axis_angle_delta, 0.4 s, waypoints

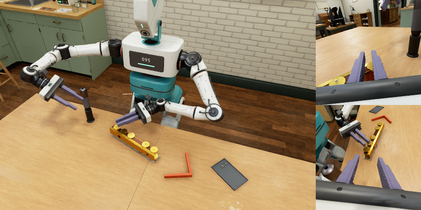R 459 -251 215, -15 82 -56, 97 0 -26, 50. L 410 -57 99, 70 -70 -15, -70 -71 1, 18. Base. Camera 1102 401 895, -73 -25 -64, -34 94 2

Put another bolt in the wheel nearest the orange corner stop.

right position: 0.0 0.0 0.0; rotation: -0.85 0.53 -0.04 0.2
left position: 5.8 12.9 5.7; rotation: 0.80 -0.54 -0.27 20.3; gripper: 1.7
base: 0.0 0.0 0.0
